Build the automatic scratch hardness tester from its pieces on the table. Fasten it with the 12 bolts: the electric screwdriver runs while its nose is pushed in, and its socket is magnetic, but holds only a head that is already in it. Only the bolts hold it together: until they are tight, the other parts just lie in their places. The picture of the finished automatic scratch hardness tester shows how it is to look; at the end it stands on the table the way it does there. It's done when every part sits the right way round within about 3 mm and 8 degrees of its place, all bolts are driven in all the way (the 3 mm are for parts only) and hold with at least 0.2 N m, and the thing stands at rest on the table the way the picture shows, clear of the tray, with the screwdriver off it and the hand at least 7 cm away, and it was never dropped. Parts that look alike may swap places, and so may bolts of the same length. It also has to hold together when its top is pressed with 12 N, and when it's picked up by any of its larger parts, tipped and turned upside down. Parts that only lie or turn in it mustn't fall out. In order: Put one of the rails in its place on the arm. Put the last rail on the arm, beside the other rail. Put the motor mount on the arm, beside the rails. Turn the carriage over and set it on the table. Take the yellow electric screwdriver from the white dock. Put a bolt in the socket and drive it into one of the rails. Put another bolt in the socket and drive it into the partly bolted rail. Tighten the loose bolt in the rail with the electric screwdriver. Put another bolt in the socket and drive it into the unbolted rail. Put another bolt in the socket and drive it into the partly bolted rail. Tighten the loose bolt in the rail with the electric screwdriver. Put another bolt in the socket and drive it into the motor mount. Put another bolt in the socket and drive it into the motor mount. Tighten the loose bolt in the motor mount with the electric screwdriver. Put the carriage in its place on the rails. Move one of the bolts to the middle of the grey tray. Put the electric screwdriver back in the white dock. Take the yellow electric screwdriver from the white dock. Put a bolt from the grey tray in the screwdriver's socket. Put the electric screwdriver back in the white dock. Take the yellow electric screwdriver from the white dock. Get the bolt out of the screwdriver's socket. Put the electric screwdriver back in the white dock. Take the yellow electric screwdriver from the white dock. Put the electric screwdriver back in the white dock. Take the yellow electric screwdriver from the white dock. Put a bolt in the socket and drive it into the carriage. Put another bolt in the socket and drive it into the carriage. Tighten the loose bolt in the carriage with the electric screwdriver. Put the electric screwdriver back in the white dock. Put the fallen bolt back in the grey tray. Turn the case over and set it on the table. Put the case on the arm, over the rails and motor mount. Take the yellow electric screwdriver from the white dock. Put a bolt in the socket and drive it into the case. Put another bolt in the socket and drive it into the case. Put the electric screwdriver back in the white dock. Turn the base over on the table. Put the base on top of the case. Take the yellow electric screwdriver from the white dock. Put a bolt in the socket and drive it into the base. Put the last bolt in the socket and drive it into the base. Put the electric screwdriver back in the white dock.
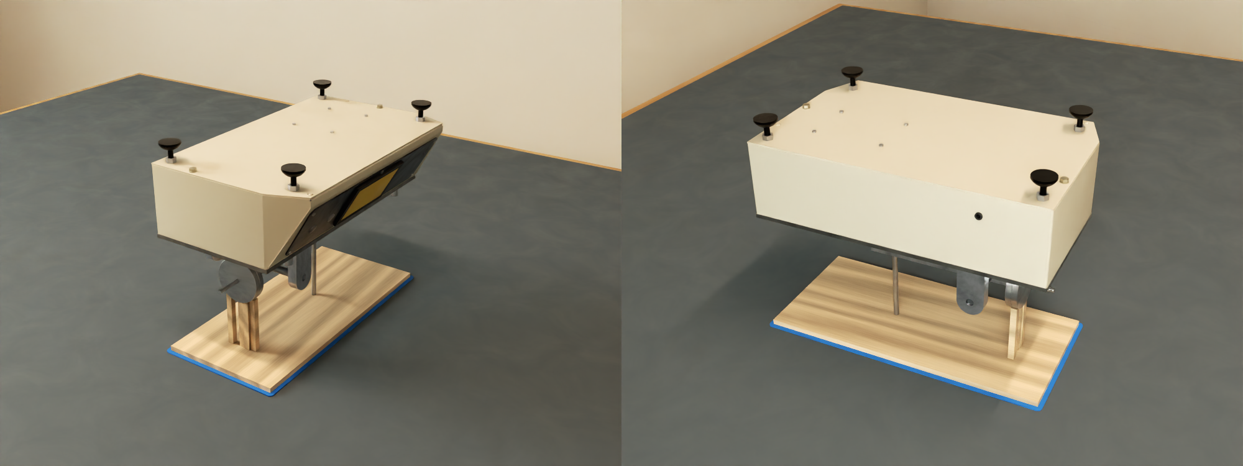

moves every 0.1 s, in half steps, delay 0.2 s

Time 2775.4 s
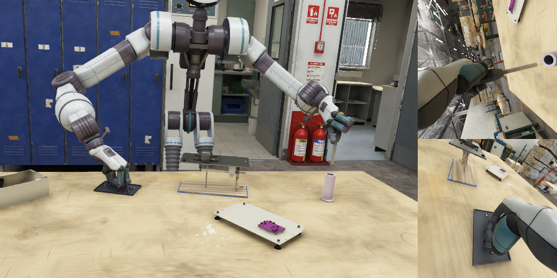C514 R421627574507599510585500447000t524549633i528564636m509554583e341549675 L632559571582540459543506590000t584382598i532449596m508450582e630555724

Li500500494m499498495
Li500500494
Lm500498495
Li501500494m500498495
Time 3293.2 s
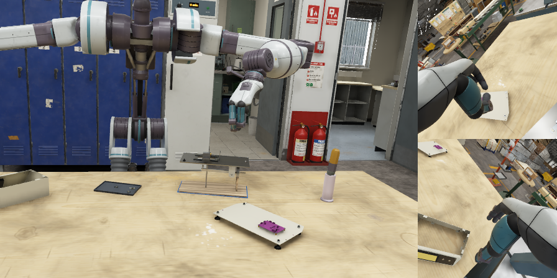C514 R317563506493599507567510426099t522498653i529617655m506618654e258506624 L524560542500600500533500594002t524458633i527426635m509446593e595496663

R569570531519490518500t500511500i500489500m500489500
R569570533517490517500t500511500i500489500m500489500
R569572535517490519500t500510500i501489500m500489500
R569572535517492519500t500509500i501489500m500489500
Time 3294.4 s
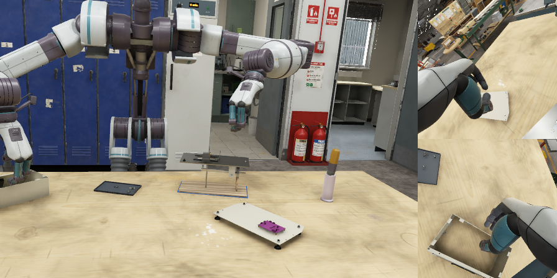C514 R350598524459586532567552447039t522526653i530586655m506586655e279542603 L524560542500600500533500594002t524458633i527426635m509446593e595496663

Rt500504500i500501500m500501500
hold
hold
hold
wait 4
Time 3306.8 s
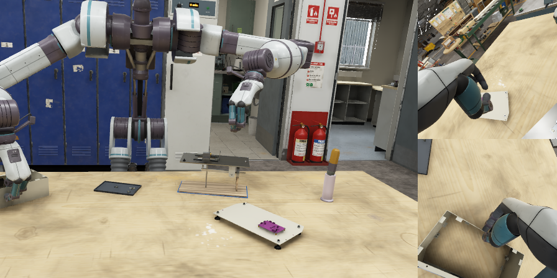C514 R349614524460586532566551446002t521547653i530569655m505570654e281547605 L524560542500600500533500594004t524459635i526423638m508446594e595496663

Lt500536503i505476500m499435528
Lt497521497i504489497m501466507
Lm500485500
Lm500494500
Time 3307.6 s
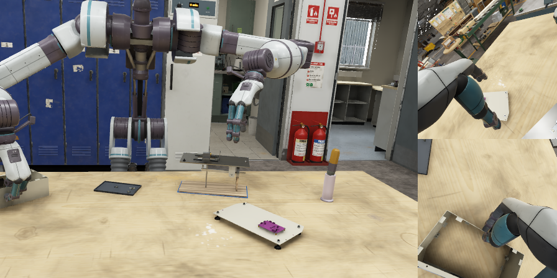C514 R349614524460586532566551446002t521547653i530569655m505570654e281547605 L524560542500600500533500594119t521514651i530375655m506370655e595496663

Rt501516494
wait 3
R500496500 Lt500498501i500498500m500502500
R500488500 L496498497502496500500t500495502i500502500m500505500
R500478500 L493496495506492499500t500492502i500506500m500508500
R500462498 L486490489513486498500t500490501i500509500m500510500
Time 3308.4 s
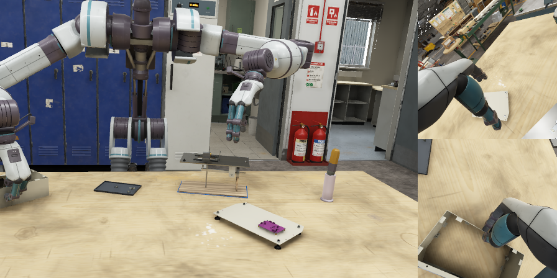C514 R349614524460586532566551446002t521547653i530569655m505570654e281547606 L524560542500600500533500595119t522513652i530374655m506371655e595496663

R502446498m501494497 L481486484517480497500t500488500i500510499m500511500
R507438497500500500500 L472484476521474498500i500509499m500511500
R512438500498498498500 L469482472525470499500i500510500m500511500
R529438499492494490500 L465480471529468499500t499498498i500510500m500511500
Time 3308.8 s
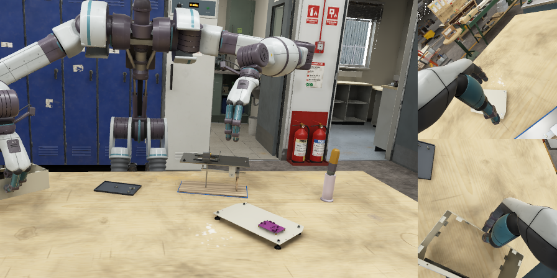C514 R349605523460586531567551445003t521546653i530569655m506570654e280544605 L521557540500600510521490597095t522500655i530386655m506383655e594497656

R545438496483490481500 L463480471529466499500t499495500i500511500m500511500
R559440499479486474500t502517494 L463480471528466501500t500492500i500511500m500512500
R565442498477484469500 L465480471528466503500t500489500i500511500m500512500
R570444497476484467500 L466480473529466506500t500489500i500505500m500511500e466492420
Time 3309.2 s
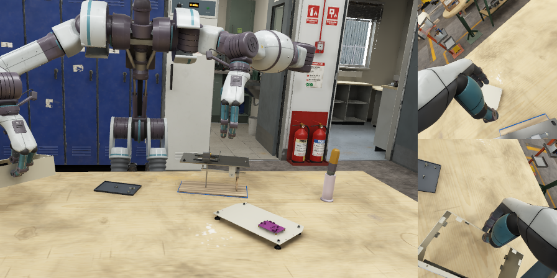C514 R357593522469593520575537445002t521546653i530568655m506570654e277541606 L513553534495596529498471596077t521495653i530399654m506397655e589499637

R570446495476484465500 L466480473527466507500t500489500i500505500m500505500
R570444495476484465500 L466480473527468509500t500489500i500504500m500504500
R570444495478484463500 L466482475526468511500t500501500i500501500m500501500
R570444495478484463500 L468482476524466513500t500498500i500504500m500503500
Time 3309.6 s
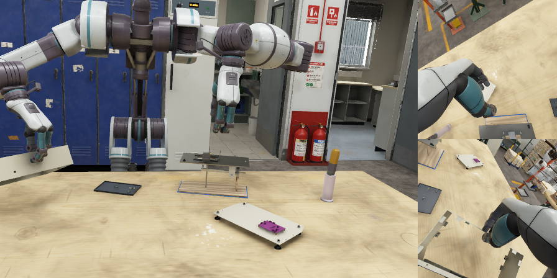C514 R372582521492600500587507450002t521546653i530568655m506569654e275540611 L505549529480587545477451584054t521482653i529407655m506408655e582498620

R569446493479484461500 L470482474524466515500t500495499i500506499m500503499
R571446493481484462500 L470482476523466517500
R571448491481482462500m500497499e538560505 L470484476521466518500t500493499
R569450491481484460500 L470484476521466518500t500496500
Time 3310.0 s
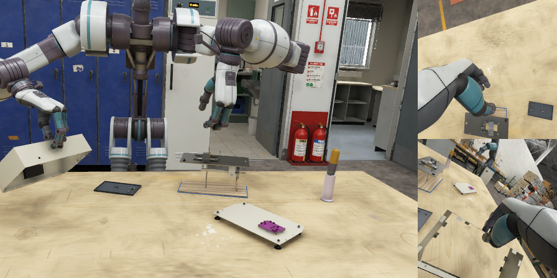C514 R388570519521597485589475462000t521547653i530567655m506568653e276545614 L497544524460575553464434566045t521477653i529413654m506411654e576499609

R569450493483484460500 L468484476519466520500t500500501i500495501m500498501e486504479
R567448492485484461500t502517494 L468482478516466521500
R567450490485484459500 L469484480516466523500
R571452489487484459500 L469488480516466525500
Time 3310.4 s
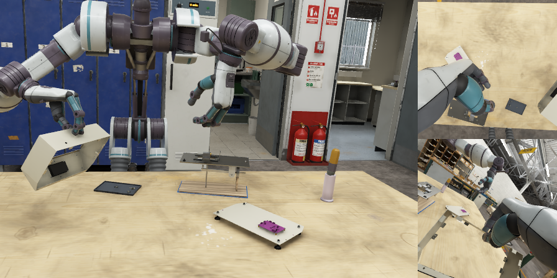C514 R404559517550583477581445478000t521548652i530567654m506567653e285559615 L490540519437560550460420546041t521473653i529413654m506411654e572501604

R574454487487484459500 L471488480514466525500
R574454487488484457500 L471486480511466527500
R571456489490484457500 L471486482509466526500
R571452489492484458500 L468484484509466528500
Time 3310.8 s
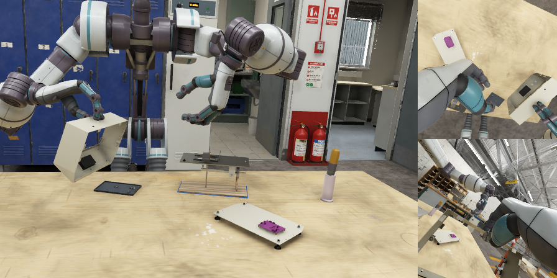C514 R420548514575562477562422493000t521548652i530566654m506566653e304575612 L482536514417542537466410527044t521474653i529410655m506410655e571504603

R573450489492484458500 L468482486507466528500
R573454489494486458500 L472486487506472523500e510516520
R569460491495486462500 L478490490503476519500
R552468492497490471500 L483492493501482514500
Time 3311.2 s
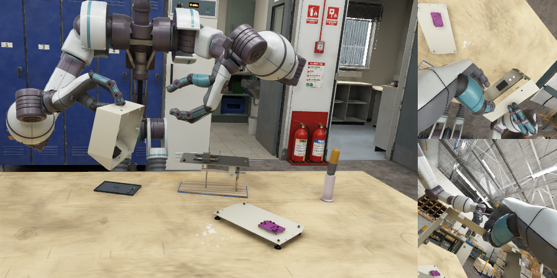C514 R436537512593533484534406505000t521549652i530565654m506566653e331588608 L474532510404523517480403514044t521474653i529410655m506410655e572510606

R534478494497494481500 L488494498500490510500
R514488499498496489500i500490496 L494496499499496504500
hold
L498500502
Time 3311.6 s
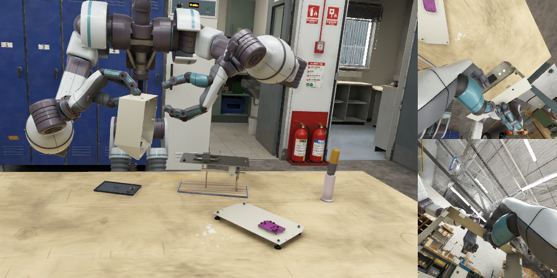C514 R447530510598515490516402509000t521549652i530565654m506566653e352593605 L471530507401514507487401512044t521474653i529410655m506410655e573512609

hold
hold
R502498500
hold
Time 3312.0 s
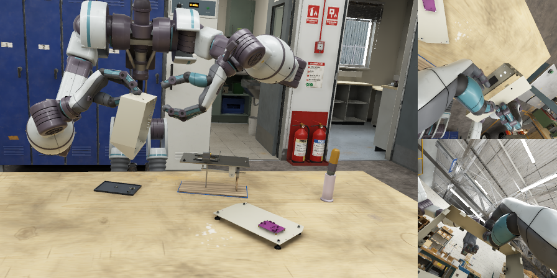C514 R446530511599514491515401509000t521549652i530565654m506566653e353593604 L471530507401514507487402512044t521474653i529410655m506410655e573512609

hold
hold
hold
hold
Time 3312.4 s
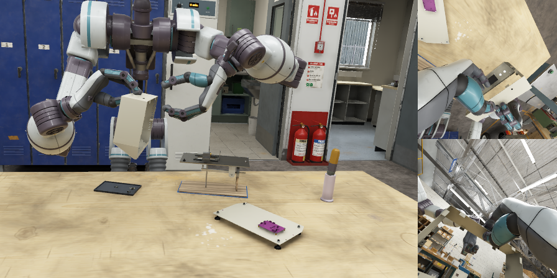C514 R447530510599514491515401509000t521549652i530565654m506566653e353593604 L471530507401514507487402512044t521474653i529410655m506410655e573512609

R500498502
hold
hold
hold
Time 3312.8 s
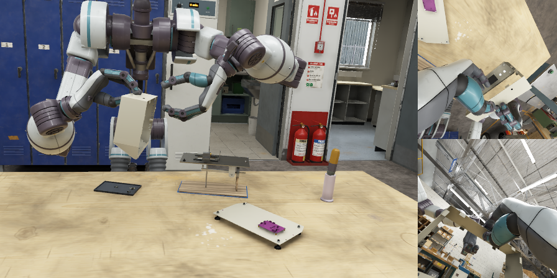C514 R447530511599514491515401509000t521549652i530565654m506566653e353593604 L471530508401514507487402512044t521474653i529410655m506410655e573512609

hold
hold
hold
hold
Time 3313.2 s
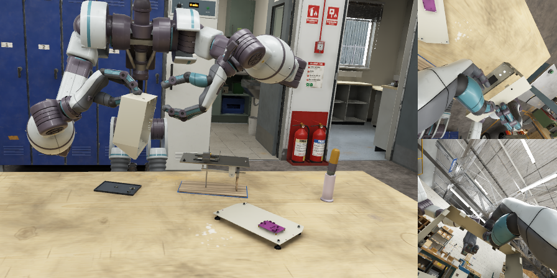C514 R447530511599514491515401509000t522549652i530565654m506566653e353593604 L471530508401514507487402512044t521474653i529410655m506410655e573512609

hold
hold
hold
hold
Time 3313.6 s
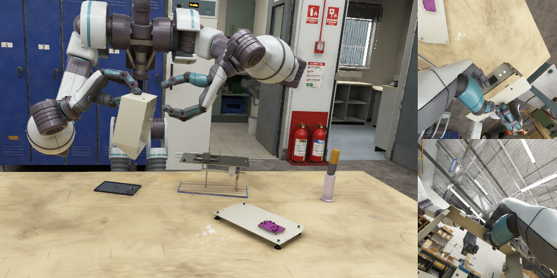C514 R447530511599514491515401509000t522549652i530565654m506566653e353593604 L471530508401514507487402512044t521474653i529410655m506410655e573512609

hold
hold
hold
hold
